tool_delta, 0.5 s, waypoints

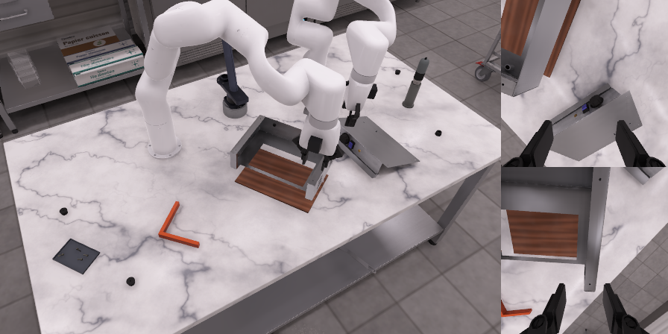R 186 824 758, -1 100 0, 91 1 -42, 50. L 329 853 993, -9 100 2, 6 -1 100, 80. Camera 1049, 0 75 66, 100 0 0

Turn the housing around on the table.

R502512509500500507500 L482511588508506433500
